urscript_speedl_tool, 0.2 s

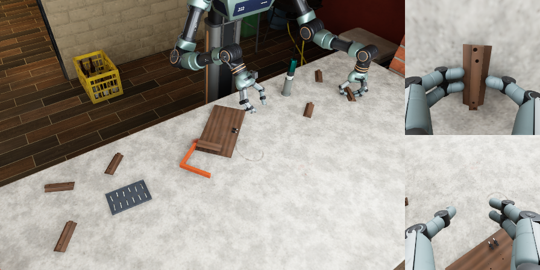R 224 804 982, 49 71 -52, -73 0 -68, 53, tips 0 -36 145, 12 35 147, -12 35 146. L 746 964 1255, 0 100 0, -100 0 4, 30, tips 0 28 130, 12 -20 131, -12 -20 131. Base. Camera 964, 0 70 71, 100 0 0

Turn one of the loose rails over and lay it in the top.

speedl(in_tool([-0.012, -0.095, 0.041, 0.48, 0.07, -0.20]), a=5) # right
rq_move(115) # right
set_thumb([0.000, -0.053, 0.000]) # right
set_index([0.000, 0.053, 0.000]) # right
set_middle([0.000, 0.046, 0.000]) # right
speedl(in_tool([0.000, -0.001, -0.021, 0.00, 0.00, 0.00]), a=5) # left
rq_move(224) # left
set_thumb([0.000, -0.011, -0.001]) # left
set_index([0.000, 0.007, -0.006]) # left
set_middle([0.000, 0.007, -0.006]) # left
set_base([0.000, 0.000, 0.00])
